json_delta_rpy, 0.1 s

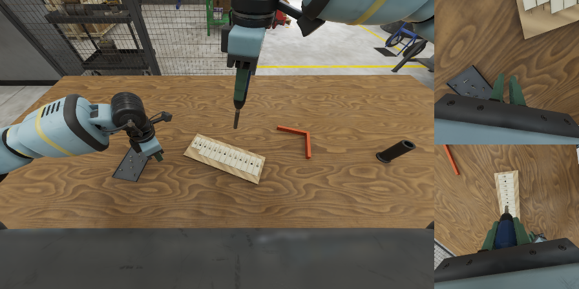R 487 -55 1064, 0 0 -100, -96 29 0, 28. L 463 209 813, 0 0 -100, -82 -57 0, 12. Base. Head 0 55. Camera 200 -1 1259, 57 0 -82, 0 -100 0

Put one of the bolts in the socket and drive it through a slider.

{"right": {"grip": 0.00}, "base": {"forward": 0.0, "left": 8.1, "turn_left": 0.0}}
